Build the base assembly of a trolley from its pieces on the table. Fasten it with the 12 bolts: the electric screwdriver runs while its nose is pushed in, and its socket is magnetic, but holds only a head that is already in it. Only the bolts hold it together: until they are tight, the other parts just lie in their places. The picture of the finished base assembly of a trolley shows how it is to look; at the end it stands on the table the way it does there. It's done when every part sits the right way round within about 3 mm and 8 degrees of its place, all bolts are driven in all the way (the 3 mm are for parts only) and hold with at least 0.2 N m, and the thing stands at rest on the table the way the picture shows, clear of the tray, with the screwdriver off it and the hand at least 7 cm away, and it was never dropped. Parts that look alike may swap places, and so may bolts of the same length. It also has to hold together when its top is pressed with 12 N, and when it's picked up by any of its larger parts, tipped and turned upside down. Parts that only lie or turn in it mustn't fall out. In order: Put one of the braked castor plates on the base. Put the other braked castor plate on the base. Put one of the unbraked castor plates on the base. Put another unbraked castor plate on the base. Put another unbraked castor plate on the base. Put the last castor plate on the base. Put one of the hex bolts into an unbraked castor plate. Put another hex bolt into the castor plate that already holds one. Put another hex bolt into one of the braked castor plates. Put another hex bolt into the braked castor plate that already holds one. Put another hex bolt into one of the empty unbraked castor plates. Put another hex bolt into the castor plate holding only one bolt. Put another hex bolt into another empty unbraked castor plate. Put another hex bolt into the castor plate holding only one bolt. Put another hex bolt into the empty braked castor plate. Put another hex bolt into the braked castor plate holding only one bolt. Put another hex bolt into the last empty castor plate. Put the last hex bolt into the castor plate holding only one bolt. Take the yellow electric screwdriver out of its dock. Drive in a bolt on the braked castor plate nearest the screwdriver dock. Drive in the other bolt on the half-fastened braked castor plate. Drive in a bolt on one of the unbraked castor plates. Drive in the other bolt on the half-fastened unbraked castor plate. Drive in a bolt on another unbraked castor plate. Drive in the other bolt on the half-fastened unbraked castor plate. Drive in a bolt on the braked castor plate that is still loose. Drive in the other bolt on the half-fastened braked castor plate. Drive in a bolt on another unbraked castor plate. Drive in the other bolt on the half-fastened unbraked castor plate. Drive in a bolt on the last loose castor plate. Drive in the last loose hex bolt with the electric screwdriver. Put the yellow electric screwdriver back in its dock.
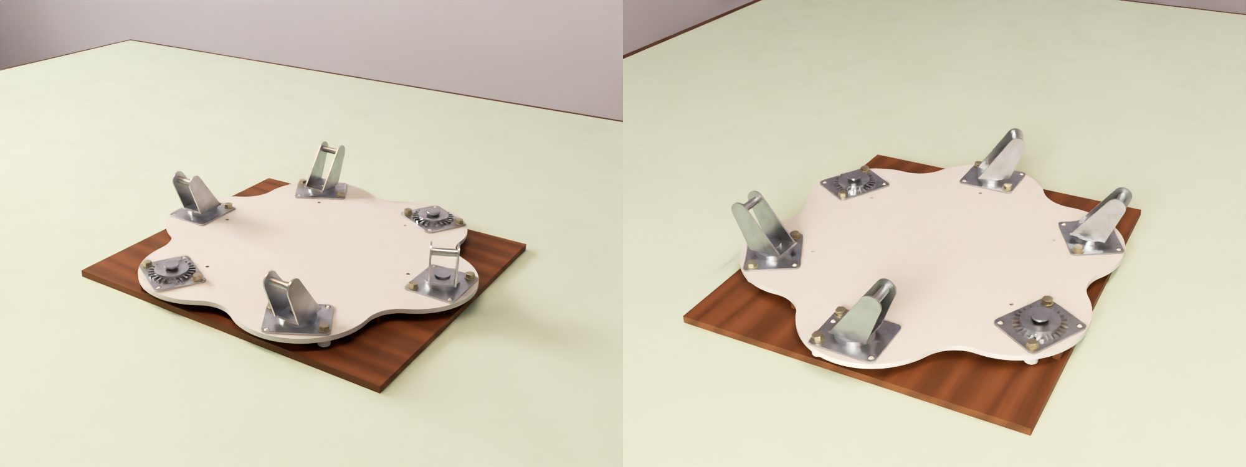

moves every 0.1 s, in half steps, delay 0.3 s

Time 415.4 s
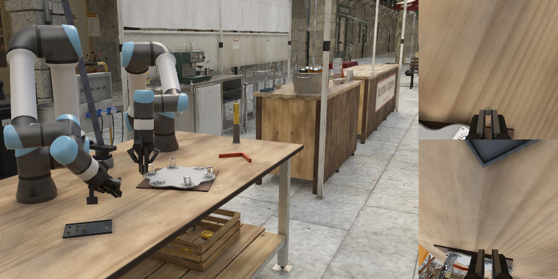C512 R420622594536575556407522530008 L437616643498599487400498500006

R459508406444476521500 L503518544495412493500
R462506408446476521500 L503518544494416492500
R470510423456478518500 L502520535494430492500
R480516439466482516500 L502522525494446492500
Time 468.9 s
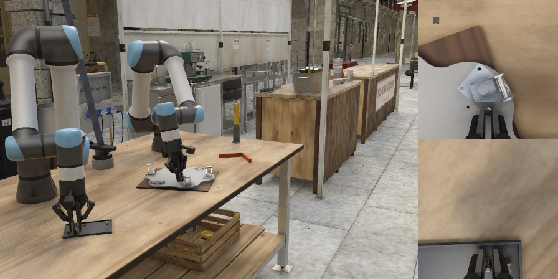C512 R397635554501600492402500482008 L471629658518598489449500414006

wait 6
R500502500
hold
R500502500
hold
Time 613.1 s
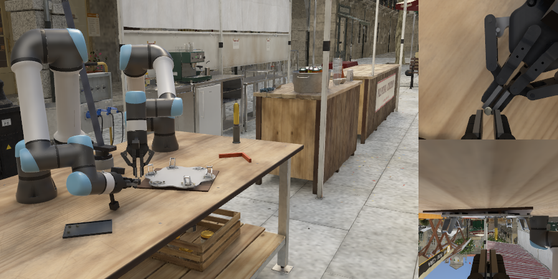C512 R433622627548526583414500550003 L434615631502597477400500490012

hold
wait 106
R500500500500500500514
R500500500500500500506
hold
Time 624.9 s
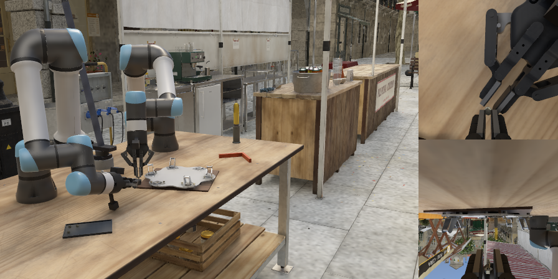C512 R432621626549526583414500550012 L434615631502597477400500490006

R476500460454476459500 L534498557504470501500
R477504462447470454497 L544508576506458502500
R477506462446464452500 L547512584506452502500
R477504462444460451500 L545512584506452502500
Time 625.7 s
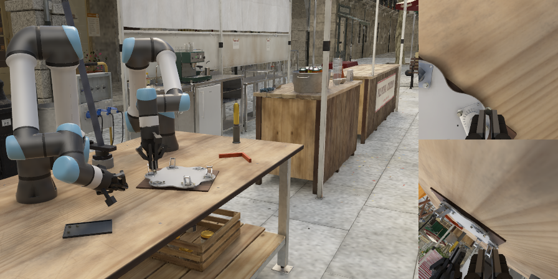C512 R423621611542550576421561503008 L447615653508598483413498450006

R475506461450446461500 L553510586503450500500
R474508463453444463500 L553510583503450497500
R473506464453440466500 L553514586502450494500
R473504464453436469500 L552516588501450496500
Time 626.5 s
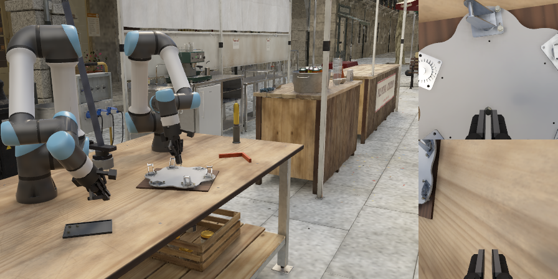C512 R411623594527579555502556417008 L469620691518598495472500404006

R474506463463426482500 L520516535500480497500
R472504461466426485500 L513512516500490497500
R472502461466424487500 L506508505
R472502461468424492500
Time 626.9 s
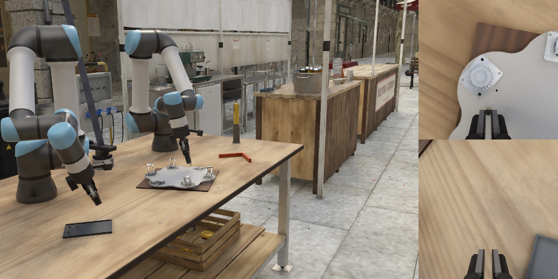C512 R405624586518590541555525420008 L478625707522598501503500400006

R475504464471424494500
R477506465474424497500
R480510471479434501500
R485516477483448502500
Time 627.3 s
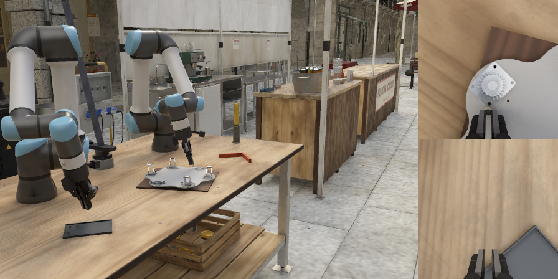C512 R398625577508597525592503460008 L480627710523597502508500400006

R492518485489468501500
R496516492494484501500
R500512497
R500506500499498502500
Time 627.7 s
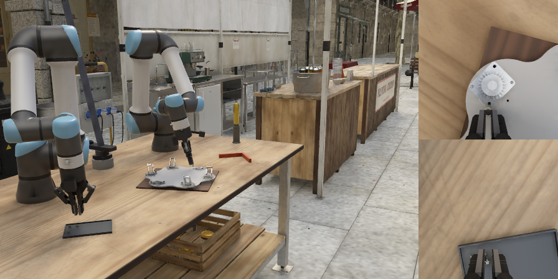C512 R394627571500599511600499509008 L480627710523597502507500400006

hold
hold
hold
hold
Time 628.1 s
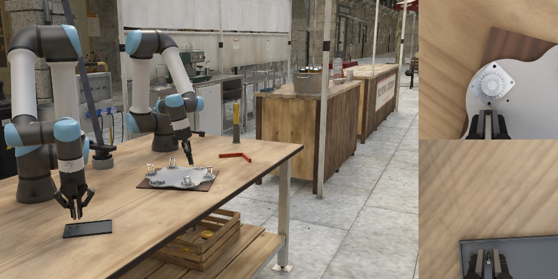C512 R393630570499600509599500517008 L480627710523597502507500400006

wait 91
R500502500 L501502498
R500506500500502500500 L504504498
R500512500500504500500 L503508500
R501516498 L502510501
R501516498500502500500 L502508501
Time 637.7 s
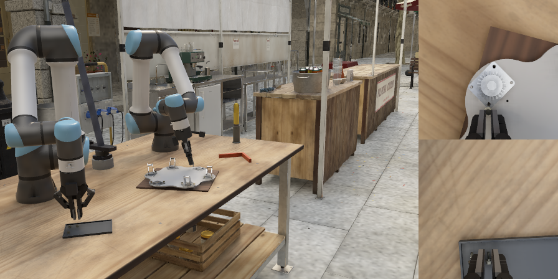C512 R393630570498600509599500517008 L480627709523597502507500400006

R501514498 L500506500
R500510497 L500506500
R500508497 L501506498
R500504497
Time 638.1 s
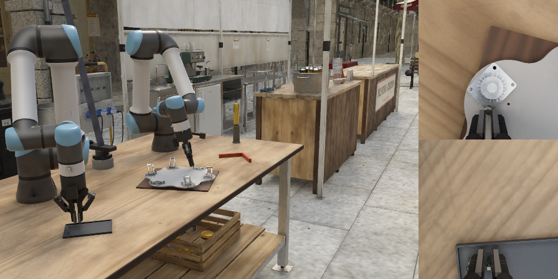C512 R393633570498600509599500515008 L481629709523597502507500400006

R501502496
L500504500
R500502500
R499502502
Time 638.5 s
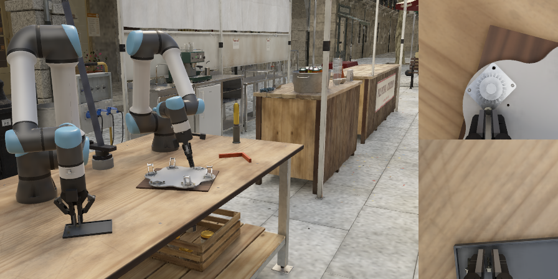C512 R394635569498600509599500515008 L481629709523597502507500400006

R500502503
hold
hold
hold
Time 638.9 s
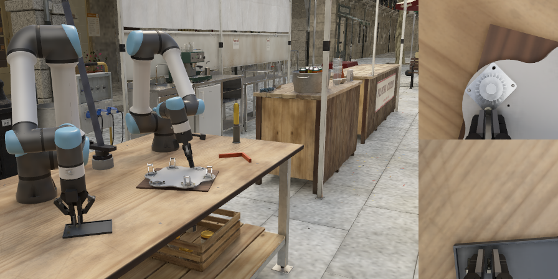C512 R393635569498600509599500515008 L481630709523597502507500400006

hold
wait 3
R500500500500500500492
hold
hold
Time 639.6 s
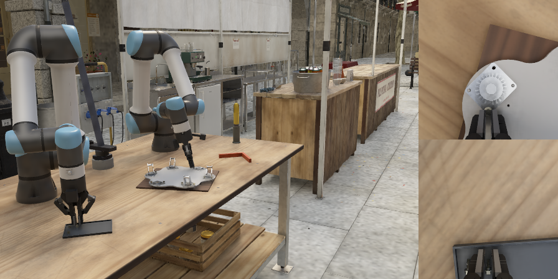C512 R394635569498600509599500515008 L481630709523597502507500400006

hold
hold
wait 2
R500498500
R500492500
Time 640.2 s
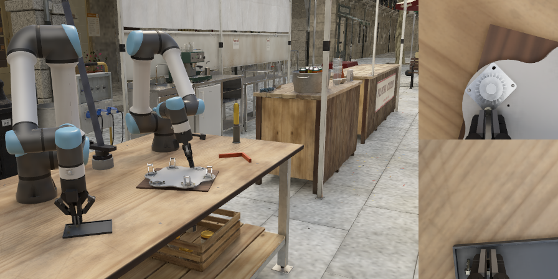C512 R394635569498600509599500515003 L481630709523597502507500400006

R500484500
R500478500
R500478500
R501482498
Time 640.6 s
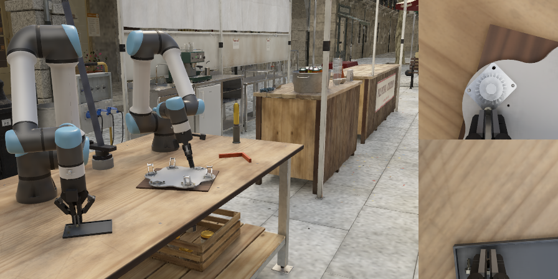C512 R394634569498600509599500515003 L481630709523597502507500400006

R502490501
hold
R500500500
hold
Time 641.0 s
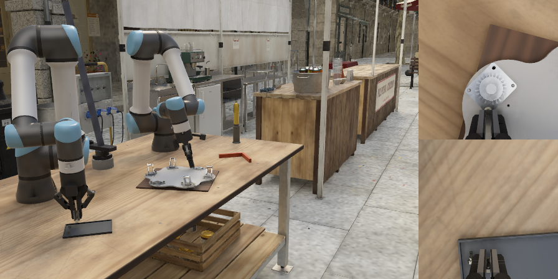C512 R394630569499600509599500515006 L481630709523597502507500400006

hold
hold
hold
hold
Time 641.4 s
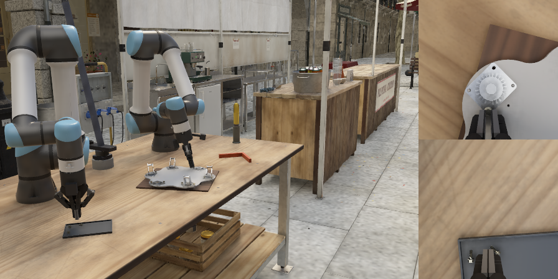C512 R394629569498600509599500515000 L481630709523597502507500400006

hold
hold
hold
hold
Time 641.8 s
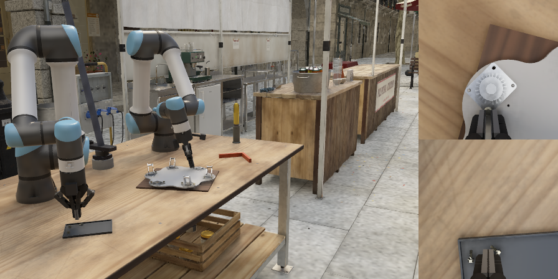C512 R394630569498600509599500515000 L481630709523597502507500400006

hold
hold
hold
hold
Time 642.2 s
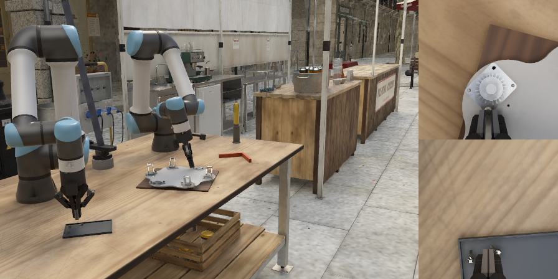C512 R394630569498600509599500515000 L481630709523597502507500400006

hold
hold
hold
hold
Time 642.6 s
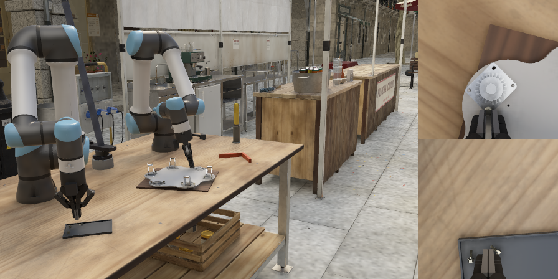C512 R394630569498600509599500515000 L481630709523597502507500400006

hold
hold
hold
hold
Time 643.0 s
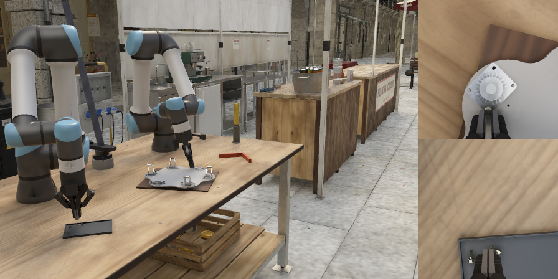C512 R394630569498600509599500515000 L481630709523597502507500400006

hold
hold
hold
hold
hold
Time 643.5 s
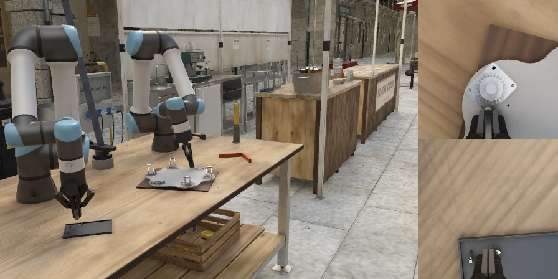C512 R394630569498600509599500515000 L481630709523597502507500400006

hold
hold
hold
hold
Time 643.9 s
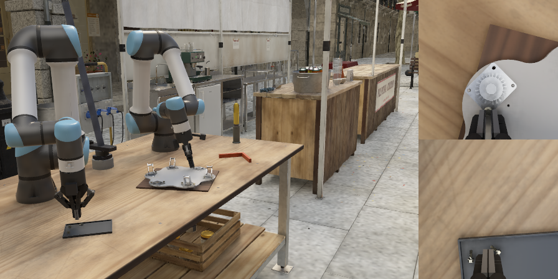C512 R394630569498600509599500515000 L481630709523597502507500400006

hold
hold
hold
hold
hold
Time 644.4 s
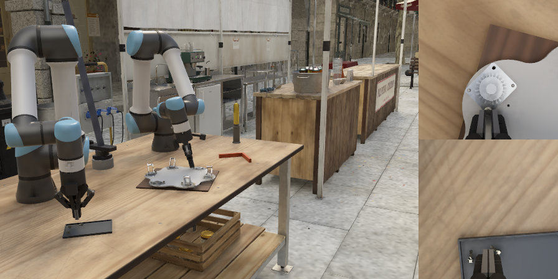C512 R394630569498600509599500515000 L481630709523597502507500400006

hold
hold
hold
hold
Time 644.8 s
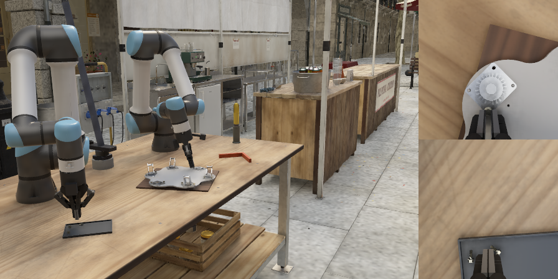C512 R394630569498600509599500515000 L481630709523597502507500400006

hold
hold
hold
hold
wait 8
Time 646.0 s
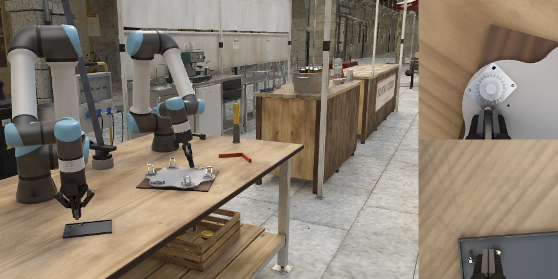C512 R394630569498600509599500515000 L481630709523597502507500400006

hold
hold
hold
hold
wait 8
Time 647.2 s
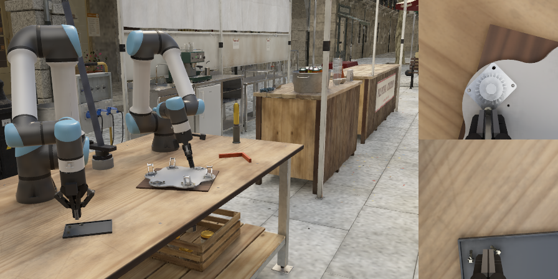C512 R394630569498600509599500515000 L481630709523597502507500400006

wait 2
R500498500500500500514
R499494502500500500509
R499492502
R500494503
hold
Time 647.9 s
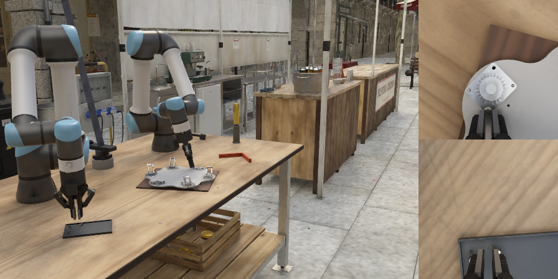C512 R394629569498600509599500515015 L481630709523597502507500400006

R502502501
R500506503
hold
R500502500
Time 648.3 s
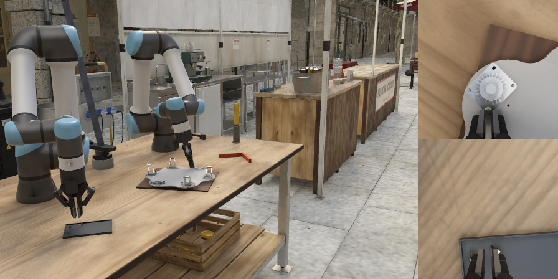C512 R394628569498600509599500515008 L481630709523597502507500400006

hold
hold
hold
hold
hold
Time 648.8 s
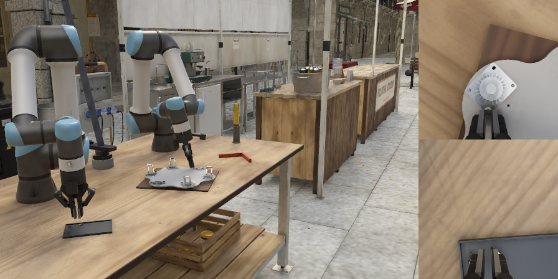C512 R394629570498600509599500515008 L481630709523597502507500400006

hold
hold
hold
hold
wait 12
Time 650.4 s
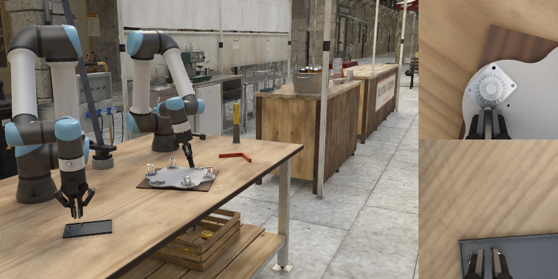C512 R394629570498600509599500515008 L481630709523597502507500400006

hold
hold
hold
hold
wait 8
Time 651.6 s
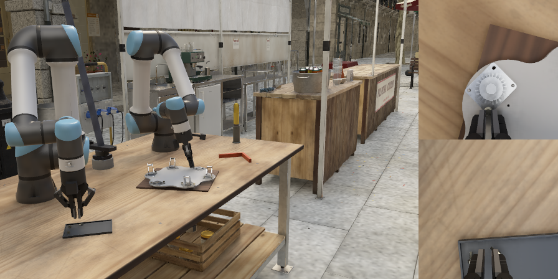C512 R394629570498600509599500515008 L481630709523597502507500400006

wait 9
R498498499
R493496499498502499500
R487492497496504499500
R483494496496504499500
R481496495496504499500
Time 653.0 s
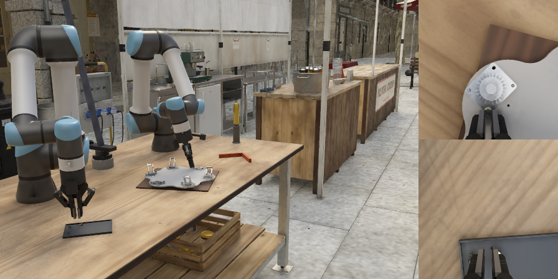C512 R393629570499600509599500515008 L481630709523597502507500400006

R481500495494504501500
R484502494494504501500
R490504497
R496506499
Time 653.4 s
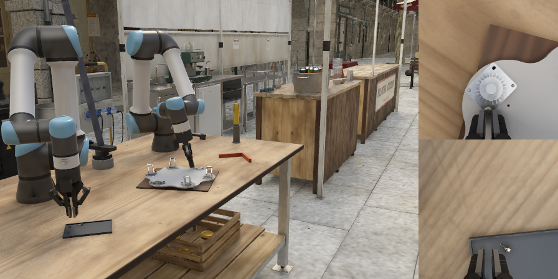C512 R390628569500600505599500511008 L481630709523597502507500400006

hold
hold
R500500500
hold
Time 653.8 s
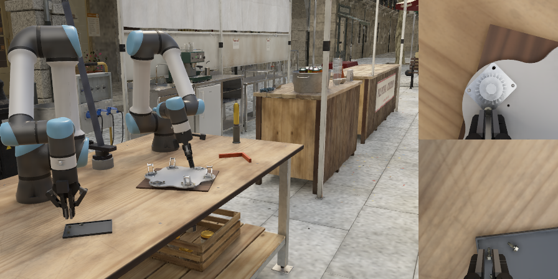C512 R388629568500600503599500510008 L481630709523597502507500400006

hold
hold
hold
hold
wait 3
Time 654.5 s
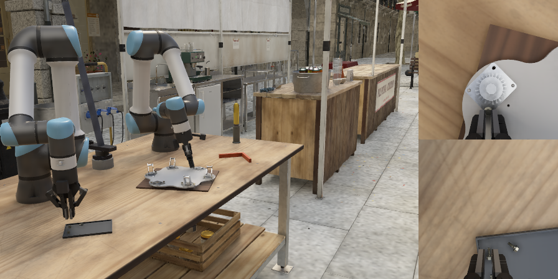C512 R388629568500600503599500510008 L481630709523597502507500400006

hold
hold
hold
hold
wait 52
